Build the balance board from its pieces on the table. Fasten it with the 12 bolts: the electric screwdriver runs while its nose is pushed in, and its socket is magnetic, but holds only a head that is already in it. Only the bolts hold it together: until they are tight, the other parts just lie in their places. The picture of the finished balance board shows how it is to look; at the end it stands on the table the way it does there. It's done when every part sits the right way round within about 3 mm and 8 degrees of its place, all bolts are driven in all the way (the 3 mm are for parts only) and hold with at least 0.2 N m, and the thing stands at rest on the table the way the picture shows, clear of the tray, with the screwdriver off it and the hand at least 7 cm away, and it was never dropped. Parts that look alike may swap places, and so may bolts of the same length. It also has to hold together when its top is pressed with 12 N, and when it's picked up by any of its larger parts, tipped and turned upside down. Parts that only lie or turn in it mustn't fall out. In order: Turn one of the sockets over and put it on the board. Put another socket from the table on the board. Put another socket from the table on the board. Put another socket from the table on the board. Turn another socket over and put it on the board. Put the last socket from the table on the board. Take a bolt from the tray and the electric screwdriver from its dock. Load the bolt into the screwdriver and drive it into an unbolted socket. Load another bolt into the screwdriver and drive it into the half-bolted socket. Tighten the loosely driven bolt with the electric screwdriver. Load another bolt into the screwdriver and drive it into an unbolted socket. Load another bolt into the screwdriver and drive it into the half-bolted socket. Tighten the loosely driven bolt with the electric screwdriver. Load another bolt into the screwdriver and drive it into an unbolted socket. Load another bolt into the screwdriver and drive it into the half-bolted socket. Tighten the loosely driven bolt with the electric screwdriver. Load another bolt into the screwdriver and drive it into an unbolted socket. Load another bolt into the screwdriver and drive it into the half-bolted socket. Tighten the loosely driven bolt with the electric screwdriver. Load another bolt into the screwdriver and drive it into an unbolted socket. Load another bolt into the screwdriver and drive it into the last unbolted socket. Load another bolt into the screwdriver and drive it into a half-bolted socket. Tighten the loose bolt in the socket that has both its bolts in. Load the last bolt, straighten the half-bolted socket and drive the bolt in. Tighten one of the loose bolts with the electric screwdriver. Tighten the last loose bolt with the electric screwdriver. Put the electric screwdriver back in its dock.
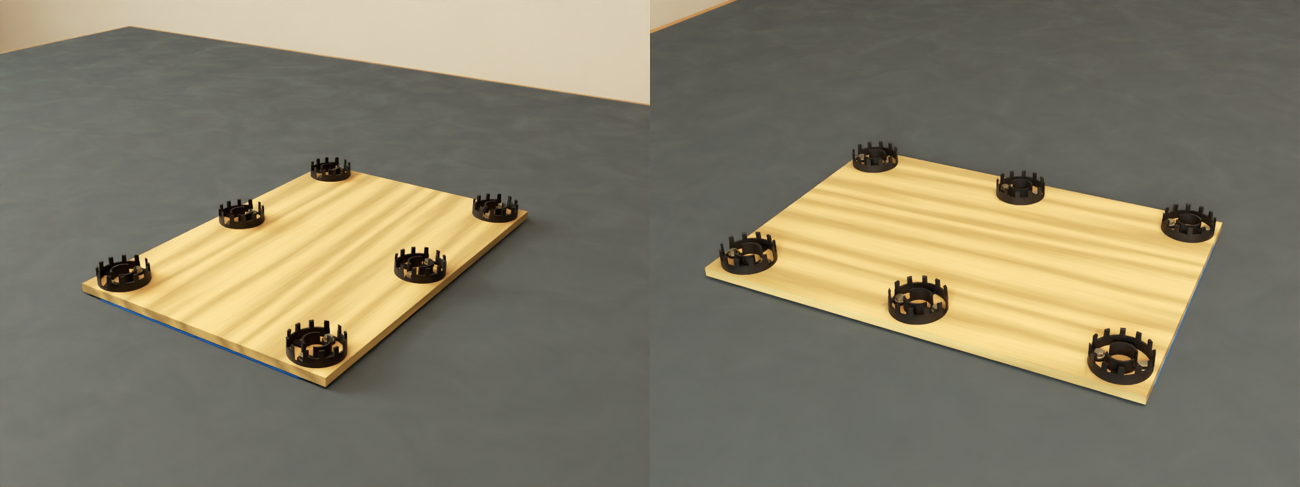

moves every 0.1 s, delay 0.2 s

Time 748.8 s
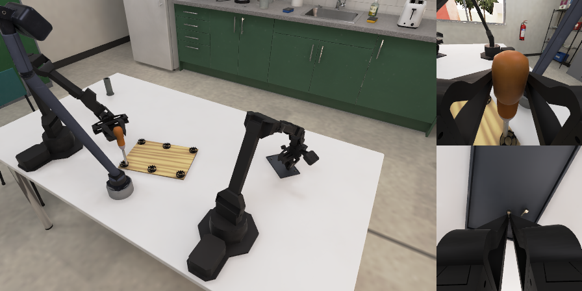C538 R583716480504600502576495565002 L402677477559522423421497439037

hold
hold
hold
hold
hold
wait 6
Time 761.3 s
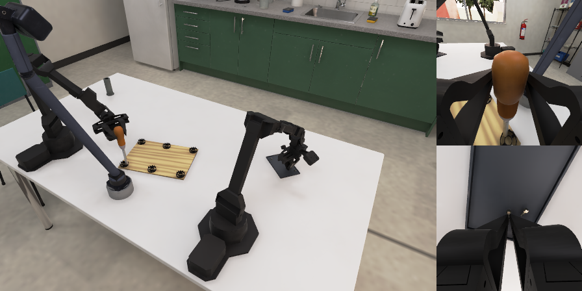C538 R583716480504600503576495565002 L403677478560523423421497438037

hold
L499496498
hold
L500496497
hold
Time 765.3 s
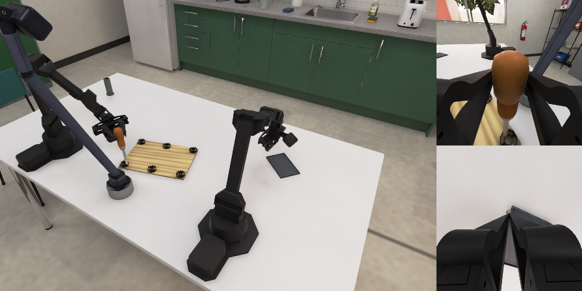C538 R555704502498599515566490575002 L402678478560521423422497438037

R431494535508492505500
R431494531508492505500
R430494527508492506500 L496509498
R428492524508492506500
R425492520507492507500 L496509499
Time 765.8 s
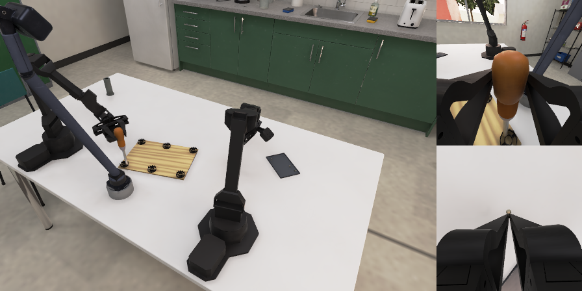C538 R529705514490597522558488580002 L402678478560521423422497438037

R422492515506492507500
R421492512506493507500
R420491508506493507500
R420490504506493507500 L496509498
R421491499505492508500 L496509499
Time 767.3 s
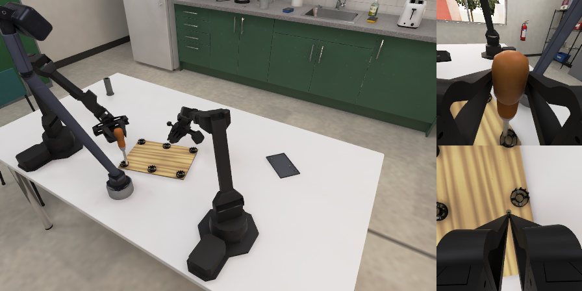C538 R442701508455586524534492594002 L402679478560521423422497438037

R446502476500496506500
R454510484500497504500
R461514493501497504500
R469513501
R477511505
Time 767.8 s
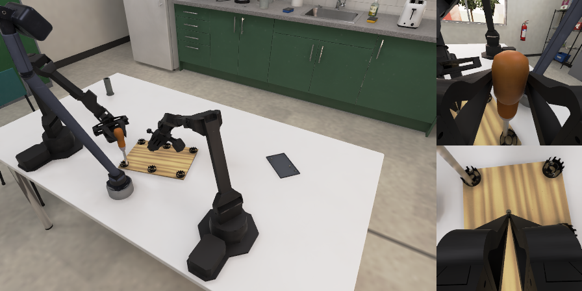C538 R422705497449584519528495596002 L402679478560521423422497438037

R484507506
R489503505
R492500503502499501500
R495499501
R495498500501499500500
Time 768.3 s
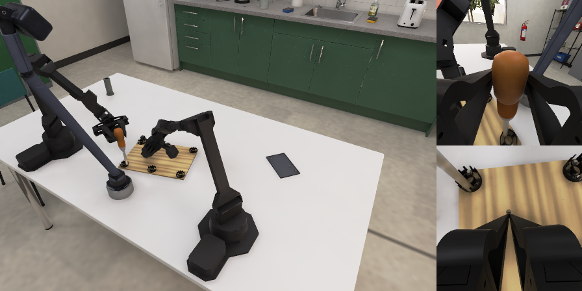C538 R416712497448583518527496596002 L402679478560521423422497438037

R496498500
R496498499
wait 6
L499501499501501500500
L502491499500501498500
L503485498500500497500
L504480498499500496500
L504477497
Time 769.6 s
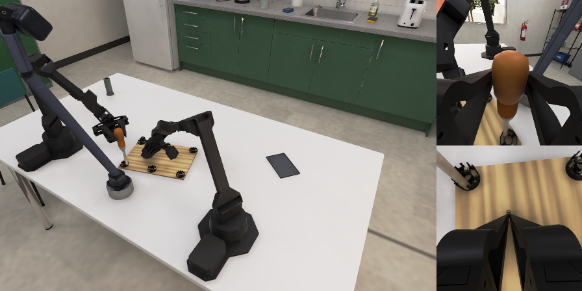C538 R416713497448584518527496596002 L402679478560521423421497438037

L504473497
L504467498498500495500
L504464499
L505467500498499494500
L505469500
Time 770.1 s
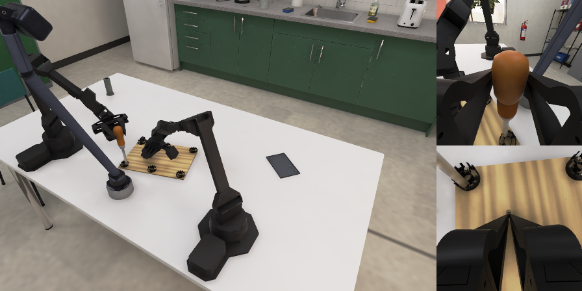C538 R416713497448584518527496596002 L402675478560522423422497438037

hold
hold
hold
hold
hold
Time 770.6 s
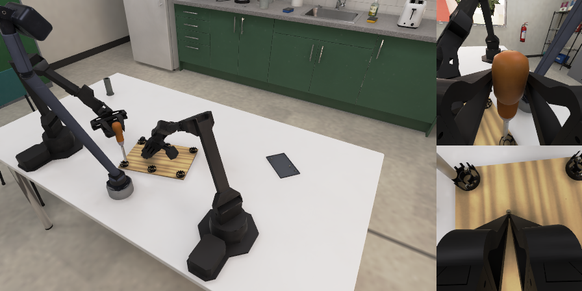C538 R416713497448584518527496596002 L403671478561521424422498437037

hold
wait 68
L501484499
L497486498499500497500
L493487497499500498500
L489488497
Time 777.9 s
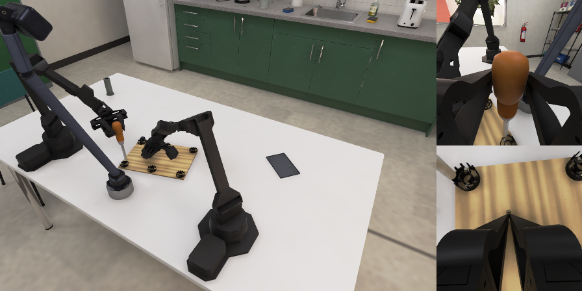C538 R416713498448584518527496596002 L403671478561521424422498437037

L487490497
L488491499499500498500
L491494501
L494499502499500499500
L496500503499500499500
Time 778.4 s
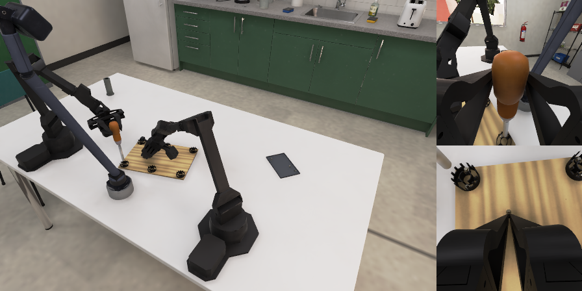C538 R416713498448584518527496596002 L400670477561522424422498437037

L498499503
hold
L500497502
hold
hold
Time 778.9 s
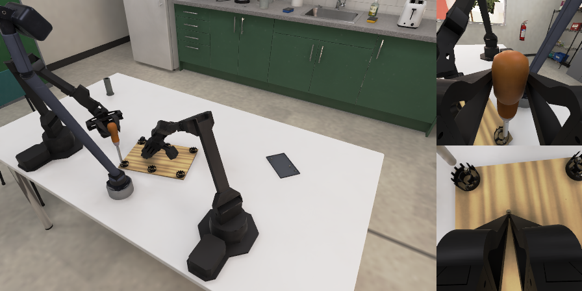C538 R416713498448584518527496596002 L398672478561522424422497437037

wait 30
L502494501
L501496502
L501498503
L500500504
L501501505
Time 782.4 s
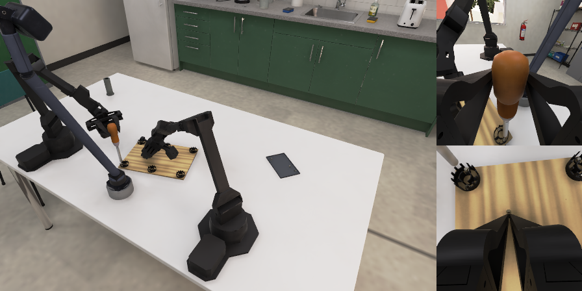C538 R416713498448584518527496596002 L397673478560523424422497437037

L502499504
L503498503
L504496501
L504496501
hold
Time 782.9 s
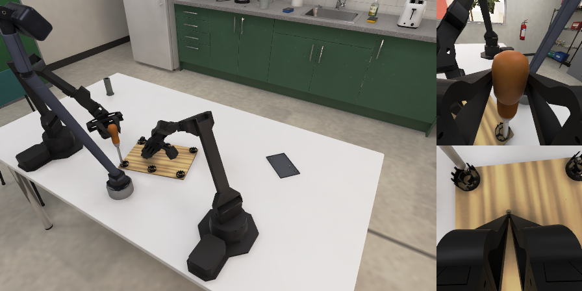C538 R416713498448584518527496596002 L397675479561523424422497437037

L503494500
hold
hold
hold
hold
R497498499
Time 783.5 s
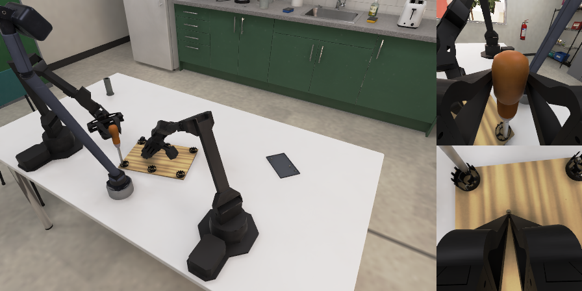C538 R416713498448584518527496596002 L397676479561523424422497437037

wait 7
L502493499
L501492499
L500492498
L499491498
hold
L498490498
hold
hold
hold
hold
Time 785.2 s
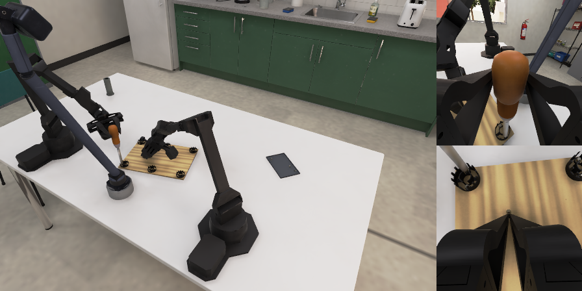C538 R416713498448584518527496596002 L397676479561523424422497437037

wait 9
L499491499
L498492499
L498495499
L499496500
L499496499
hold
L500496500
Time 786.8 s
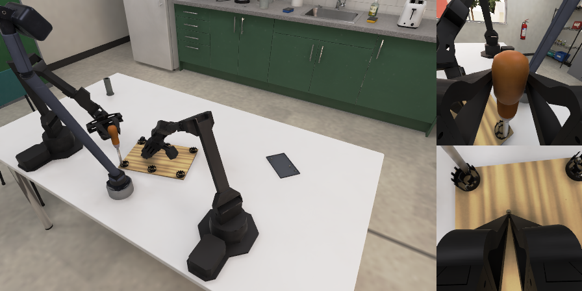C538 R416713498448584518527496596002 L396677479561523424422497437037

L500496499
hold
hold
hold
L500496499
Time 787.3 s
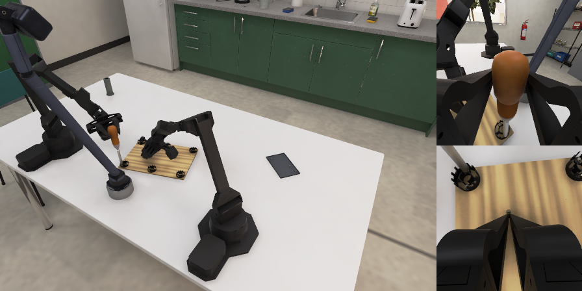C538 R416713498448584518527496596002 L396677479561522424422497437037

hold
hold
hold
hold
hold
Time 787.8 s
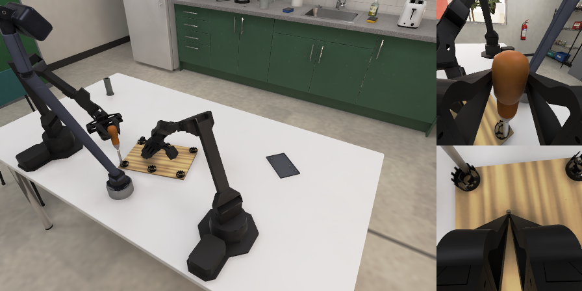C538 R416713498448584518527496596002 L396677479561522424422498437037

hold
hold
hold
L500497499
L500498500499500499500
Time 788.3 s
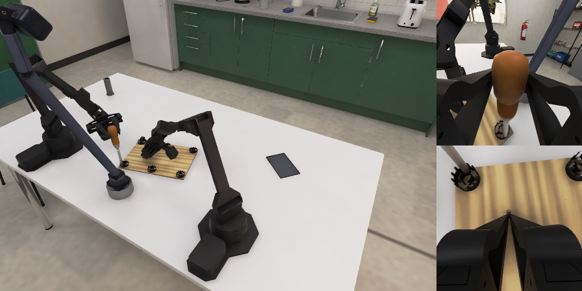C538 R416713498448584518527496596002 L396677479561522424422498437037

L499500500500500500500
L499503500
L498506500501500501500
L497509500501500502500
L497511501
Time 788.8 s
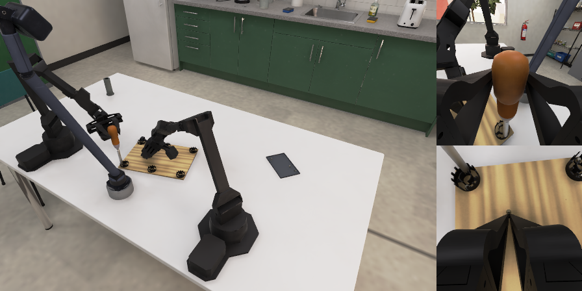C538 R416713498448584518527496596002 L396677479561522424423497437037

L497511501
hold
L497509501
hold
L497508500502500502500
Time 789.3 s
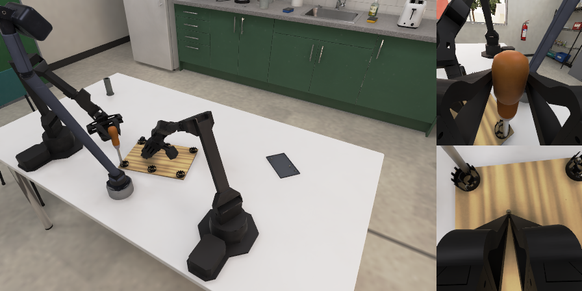C538 R416713498448584518527496596002 L396678479561522424423497437037

hold
L497508500
L497508500
hold
hold
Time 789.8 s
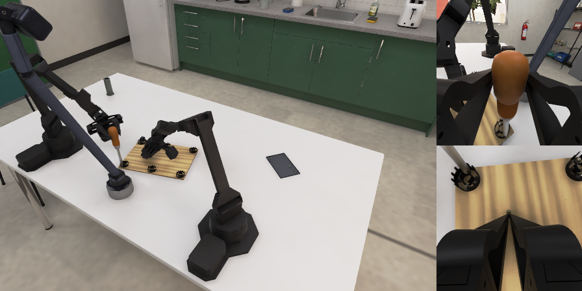C538 R416713498448584518527496596002 L396678480561522424423497437037

hold
hold
hold
L496508500
hold
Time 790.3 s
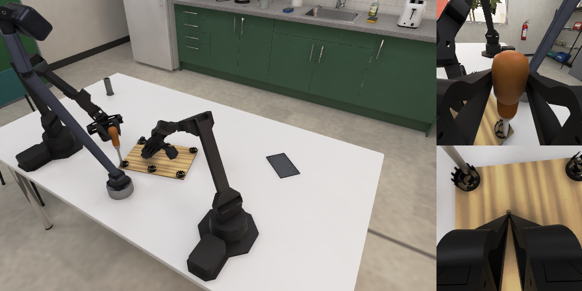C538 R416713498448584518527496596002 L396678479561522424423497437037

hold
L497508500
hold
L497508500502501502500
hold
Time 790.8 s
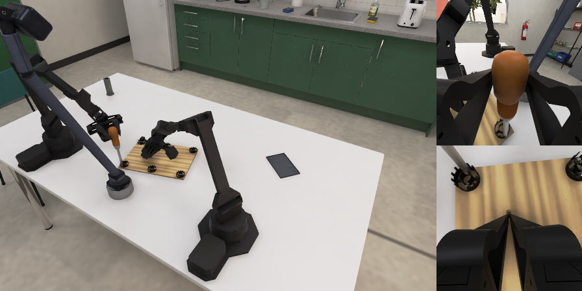C538 R416713498448584518527496596002 L396679479562522424423497436037

hold
L497508500
hold
hold
hold
L496508500
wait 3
L496509500
hold
hold
L496509500
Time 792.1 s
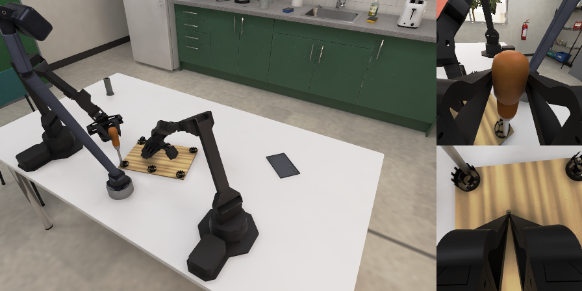C538 R416713498448584518527496596002 L396679479561522424423497437037

hold
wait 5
L497505500501500501500
L500496500500500499500
L502488500500500498500
L504484499499500497500
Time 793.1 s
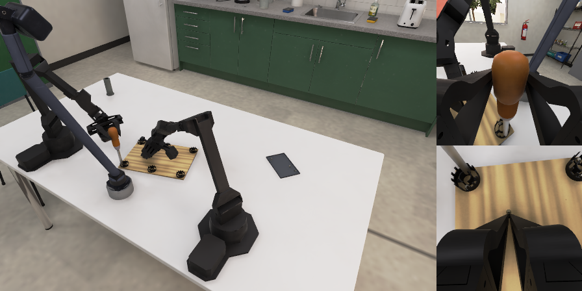C538 R416713498448584518527496596002 L396679479561522424423497437037

L505482499
L505478498499499496500
L505472498
L504467498
L504466498
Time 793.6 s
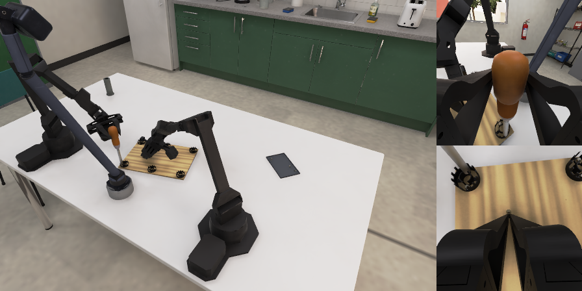C538 R416713498448584518527496596002 L396677480562523425423497436037

L504469498
L504473499
L504478499
L504481499
hold
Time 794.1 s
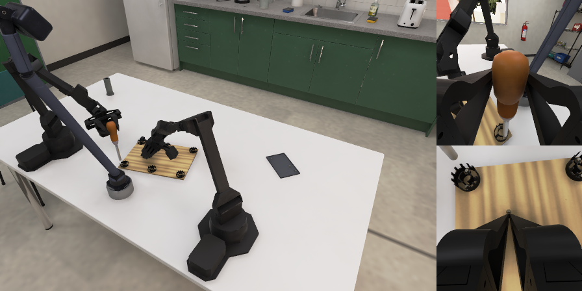C538 R416713498448584518527496596002 L396672479562522425423497436037

hold
hold
hold
hold
hold
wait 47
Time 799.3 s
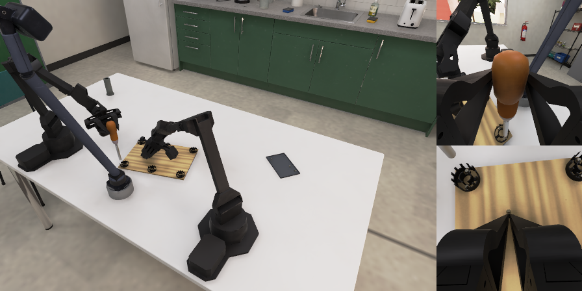C538 R416713498448584518527496596002 L397671479562522425423498436037

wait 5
R499492501501500501500 L505482500498500495500
R501483503502500502500 L507479501498499495500
R503475504502500503500 L512473502
R506468502502500504500 L518466504496500495500
R508461502501499507500 L527457508496500495500
R510458500500499510500 L535448514495500494500
R511460500498498515500 L542444518495500494500
R511461501498499519500 L546441522496501493500
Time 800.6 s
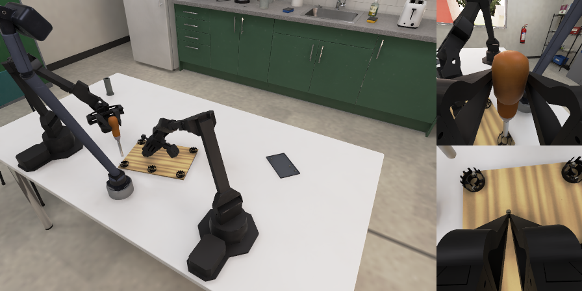C538 R418708496445582516525498597002 L402663481562519424423496436037

R511462504499500523500 L546441526
R512461507501503526500 L545441529
R512459512504505527500 L544442534
R514457517506507527500 L543442539501500496500
R517456522509510525500 L539447543502500497500
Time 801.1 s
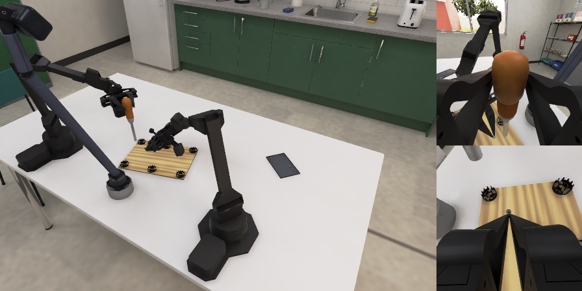C538 R422700496427568512522506597002 L417647489562515423422496437037

R520455526511512524500 L534455546503499498500
R522456529513513522500 L527466542503498499500
R522457530513514519500 L520477535503498499500
R518462532512514516500 L513489522
R511469532511513513500 L507499510502500498500
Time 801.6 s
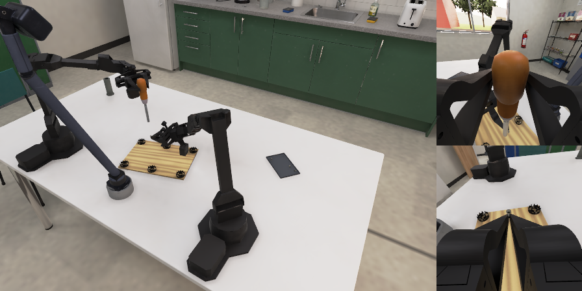C538 R428690504413542527531503595002 L431635505562519424423496436037

R502476528509510509500 L504502502501501498500
R493483520506506506500 L502500498
R488488515504503504500 L501497498
R486488510503501503500
R487488506
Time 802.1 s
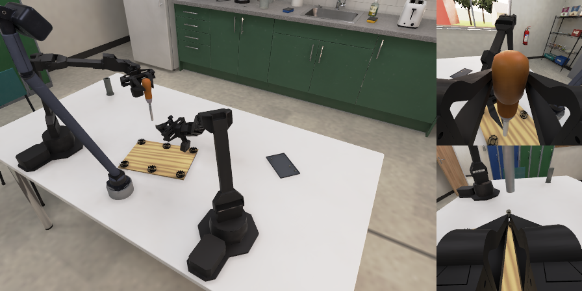C538 R432684514414528543545499590002 L434638509562522425423497436037

R491488504502500502500
hold
R496489503
hold
hold
hold
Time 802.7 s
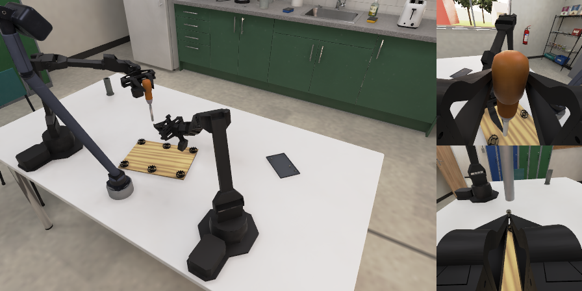C538 R429684515414527544545499589002 L434639509562522425423497436037

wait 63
L500490497
L501492496
L501495494
L502497493
L501498493
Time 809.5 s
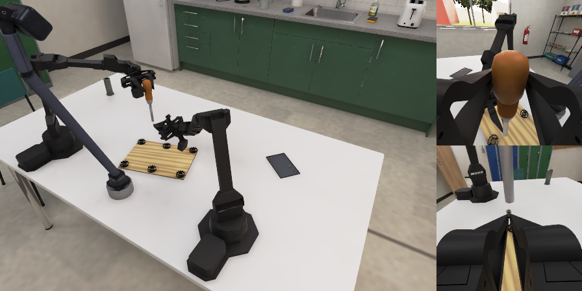C538 R429684515414527544545499589002 L434639509562522425423497436037

L501497495
L500495497
L501493498
hold
L501490498
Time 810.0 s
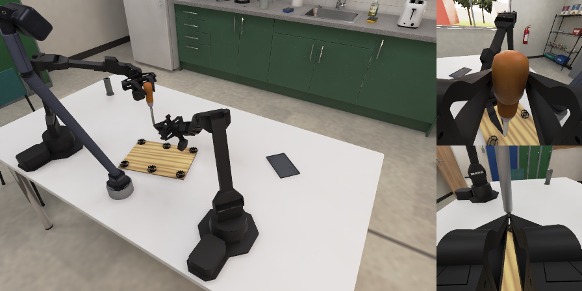C538 R429684515414527544545499589002 L435642508562522425423497436037

hold
hold
L501489498
hold
hold
hold
L501489498
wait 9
L501488498
L502485499
L502483500
L501482501
L500482502499500497500
hold
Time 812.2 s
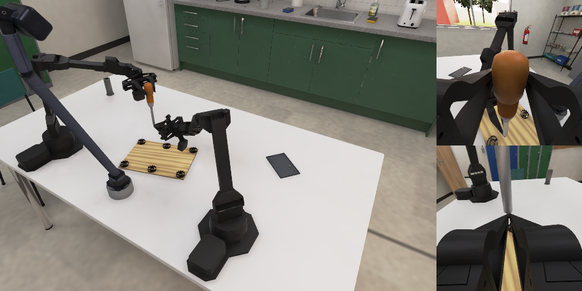C538 R429684515414527544545499589002 L435642508562522424423496436037

L500484502
L500486501
L499488500
hold
L498488499
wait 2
L498487499
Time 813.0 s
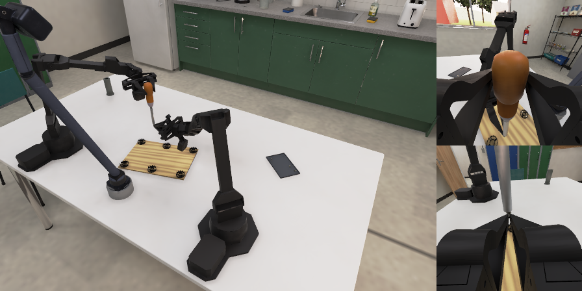C538 R429684515414527544545499589002 L435642508561522424423496436037

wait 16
L499486499
L500483498
L501482499
L501483500
L501484501
L501484501
hold
L502485501
hold
